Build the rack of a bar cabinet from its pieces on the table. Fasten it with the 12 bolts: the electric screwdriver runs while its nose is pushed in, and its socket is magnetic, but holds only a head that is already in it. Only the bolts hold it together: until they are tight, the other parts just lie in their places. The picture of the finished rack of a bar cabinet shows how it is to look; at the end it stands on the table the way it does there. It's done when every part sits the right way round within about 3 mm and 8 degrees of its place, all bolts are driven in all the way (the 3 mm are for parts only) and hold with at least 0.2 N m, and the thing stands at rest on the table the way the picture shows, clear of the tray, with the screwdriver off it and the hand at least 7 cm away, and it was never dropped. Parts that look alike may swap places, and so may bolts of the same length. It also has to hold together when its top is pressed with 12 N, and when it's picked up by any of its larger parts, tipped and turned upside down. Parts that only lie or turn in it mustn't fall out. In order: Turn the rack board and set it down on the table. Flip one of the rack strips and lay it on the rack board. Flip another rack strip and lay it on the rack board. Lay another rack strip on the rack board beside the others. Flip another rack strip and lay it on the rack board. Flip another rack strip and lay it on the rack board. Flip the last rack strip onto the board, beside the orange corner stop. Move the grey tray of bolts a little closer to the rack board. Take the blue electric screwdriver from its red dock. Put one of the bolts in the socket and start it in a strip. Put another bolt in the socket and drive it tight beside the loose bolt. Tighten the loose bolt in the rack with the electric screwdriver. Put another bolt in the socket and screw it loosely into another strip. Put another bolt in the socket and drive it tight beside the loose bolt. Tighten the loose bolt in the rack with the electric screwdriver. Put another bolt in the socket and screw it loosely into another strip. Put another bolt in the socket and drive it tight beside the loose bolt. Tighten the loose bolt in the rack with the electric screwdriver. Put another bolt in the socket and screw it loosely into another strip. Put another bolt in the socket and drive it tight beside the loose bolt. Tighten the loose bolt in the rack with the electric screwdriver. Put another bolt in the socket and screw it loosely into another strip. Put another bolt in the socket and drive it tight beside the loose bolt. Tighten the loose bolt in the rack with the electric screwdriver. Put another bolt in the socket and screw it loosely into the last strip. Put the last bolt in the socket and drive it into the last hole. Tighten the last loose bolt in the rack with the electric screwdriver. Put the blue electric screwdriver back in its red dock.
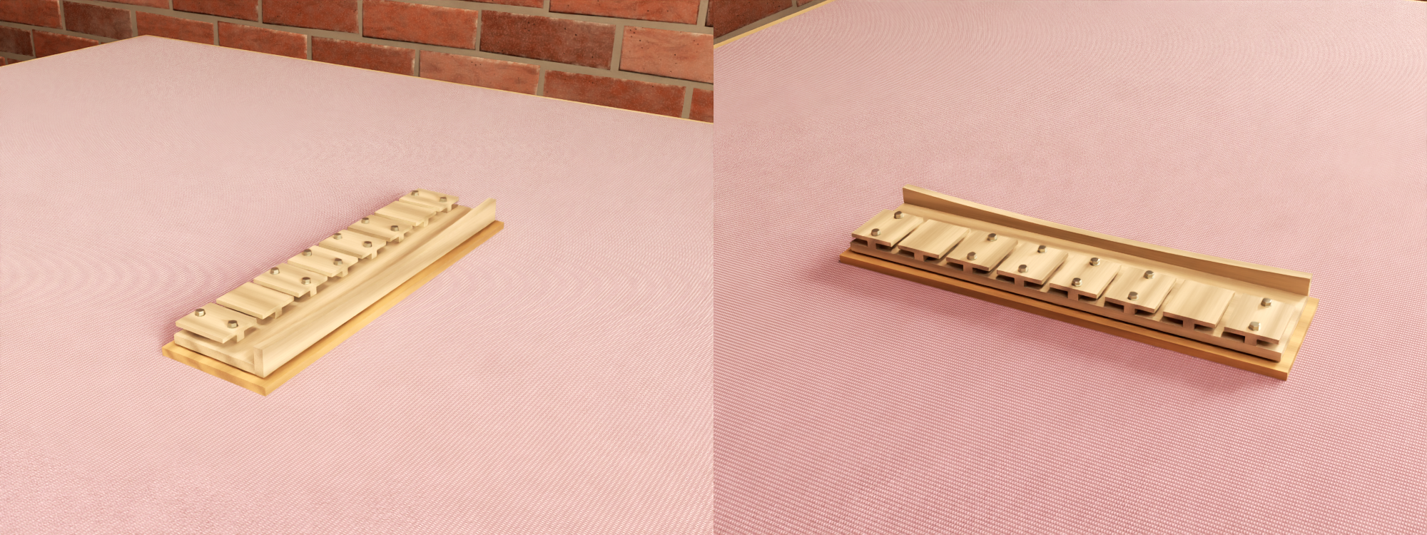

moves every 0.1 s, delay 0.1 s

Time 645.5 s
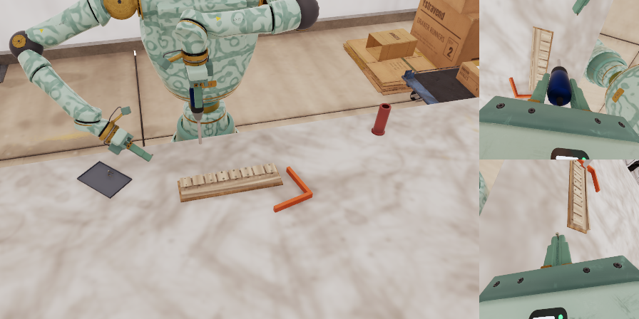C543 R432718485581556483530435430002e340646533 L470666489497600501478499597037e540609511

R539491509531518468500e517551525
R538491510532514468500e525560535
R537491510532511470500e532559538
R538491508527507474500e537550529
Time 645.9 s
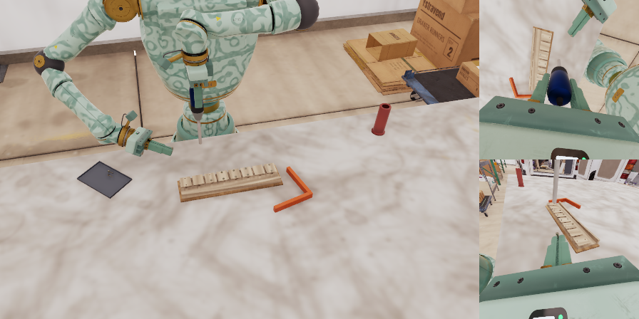C543 R449714489595522480486473405002e347667543 L470666489497600501478499597037e540609511

R541493504520504481500e538541518
R540497499e535530506
R534499496502500498500
R523499496
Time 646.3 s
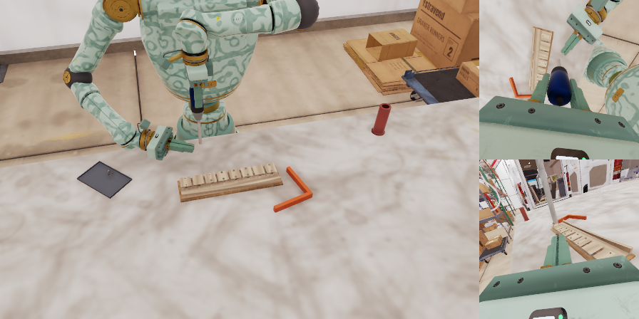C543 R466711490597505478478501402002e363685552 L470666489497600500478499597037e540609511

R512499498
hold
hold
hold
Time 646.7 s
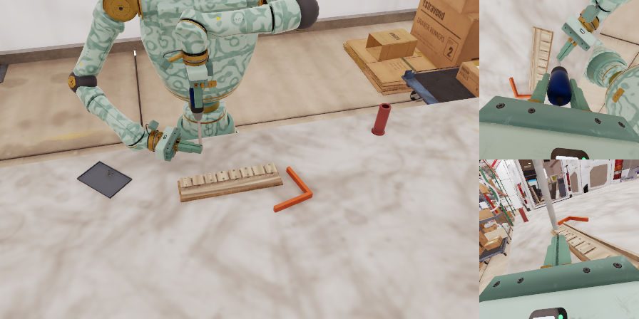C543 R471711489597505478478501402002e367687549 L470666489497600500478499597037e540609511

R500499500
hold
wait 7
L500500501
L500502501
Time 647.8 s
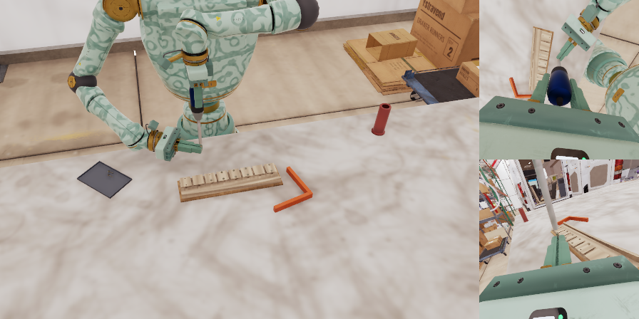C543 R471711489597505478478501402002e367687549 L470666489497600500478499597037e540609511

L500504501
L500504500
L500504501
L500504501
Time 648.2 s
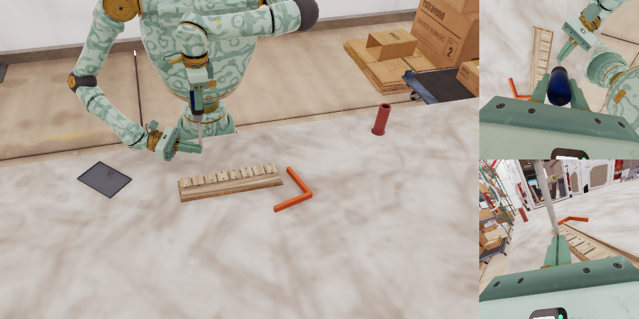C543 R471711489597505478478501402002e367687549 L470669489497600500478499597037e540610511

L499504501
L500506500
L500506500
hold
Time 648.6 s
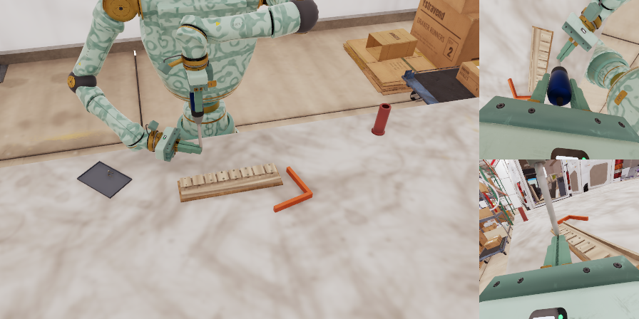C543 R471712489597506478478501402002e367687549 L470670489497600500478499597037e540611511

L500502501
hold
L500500501
L500498501
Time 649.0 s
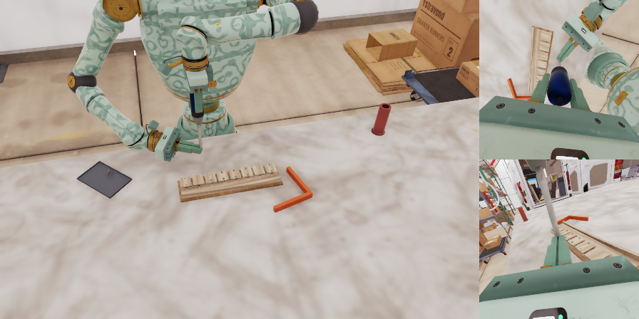C543 R471712489597506478478501402002e367687549 L470670489497600500477499597037e540612511

L499497501
hold
hold
hold
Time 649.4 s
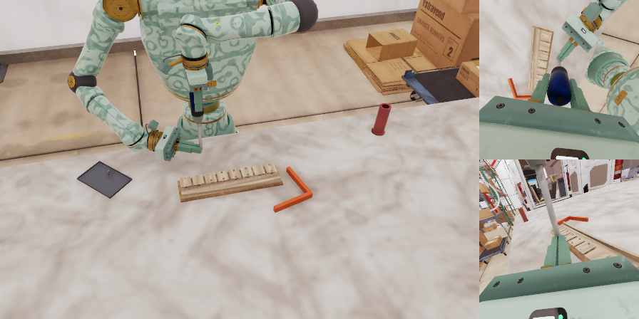C543 R471711489597506478478501402001e367687549 L470670489498600500478499597037e539611511

hold
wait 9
R500499501500500500540 L500499500
R500500501500500500540 L500498500
R500500500500500500540 L500496500
